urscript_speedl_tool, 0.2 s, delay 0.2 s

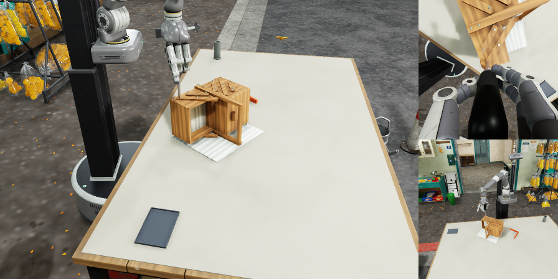R -127 541 1306, -2 100 0, 42 1 -91, 20, tips 0 -24 175, 30 15 177, 0 19 177, -30 95 176. Base. Camera 855, 0 55 84, 100 0 0

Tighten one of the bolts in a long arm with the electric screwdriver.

speedl(in_tool([0.000, -0.001, 0.005, 0.00, 0.00, 0.00]), a=5)
rq_move(246)
set_thumb([0.000, 0.000, 0.000])
set_index([0.000, 0.000, 0.000])
set_middle([0.000, 0.000, 0.000])
set_ring([0.000, 0.000, 0.000])
set_base([0.000, 0.000, 0.00])
